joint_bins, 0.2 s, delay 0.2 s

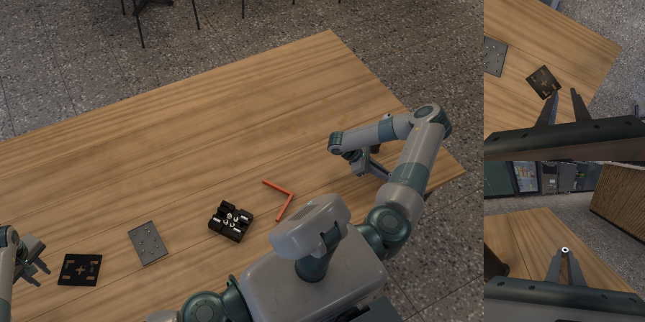R joints 89 60 -133 101 74 -102 -4, 362 -616 37, -52 -64 -56, -78 63 0, 15. L joints 88 85 -89 99 -90 89 -132, 474 619 177, 0 0 -100, -57 82 0, 31. Torso joints 690. Base. Camera -162 278 1403, 50 -26 -83, -45 -90 1

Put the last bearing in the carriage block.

131 121 135 140 138 125 112 1 128 128 128 128 128 128 128 63 128 128 128 128
